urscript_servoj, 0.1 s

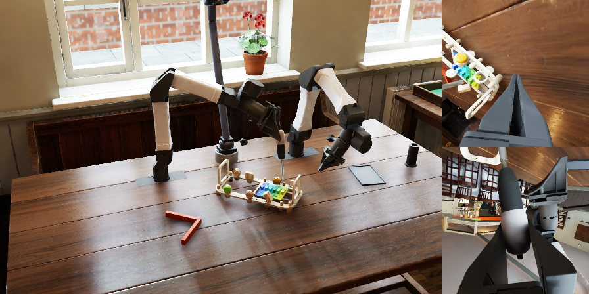R joints 72 -1 112 3 119 -10, 286 98 208, 71 61 -36, -70 62 -35, 34. L joints -7 12 108 67 56 -39, 323 261 67, -3 -57 -82, 49 71 -51, 2. Camera 1708 -642 952, -84 30 -44, 34 94 -1
servoj([1.2505, -0.0144, 1.9522, 0.0518, 2.0767, -0.1695]) # right
rq_move(140) # right
servoj([-0.1269, 0.2080, 1.8900, 1.1610, 0.9776, -0.6792]) # left
rq_move(249) # left

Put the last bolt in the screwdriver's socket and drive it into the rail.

servoj([1.1533, -0.1329, 1.9547, 0.1349, 1.9564, -0.0402]) # right
rq_move(174) # right
servoj([-0.0465, 0.2062, 1.8995, 1.1749, 0.8759, -0.8288]) # left
rq_move(255) # left
